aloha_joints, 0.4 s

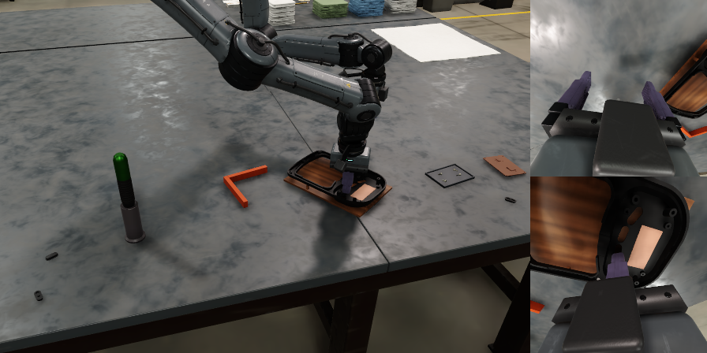R joints 53 3 -85 49 -63 -24 23, 475 -3 29, -2 9 -100, 97 25 0, 0. L joints 0 -2 8 98 -13 -97 5, 427 272 91, -1 0 -100, 0 -100 0, 94. Torso joints 542. Base. Camera 783 -1008 758, -40 72 -56, 87 49 0
[-0.006, -0.030, 0.135, 1.706, -0.228, -1.700, 0.091, 1.00, 0.932, 0.055, -1.490, 0.863, -1.101, -0.411, 0.405, 0.00, 0.542, 0.000, 0.000, 0.000]

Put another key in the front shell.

[-0.006, -0.029, 0.135, 1.706, -0.228, -1.700, 0.091, 1.00, 0.932, 0.073, -1.490, 0.870, -1.097, -0.405, 0.395, 0.00, 0.542, 0.000, 0.000, 0.000]
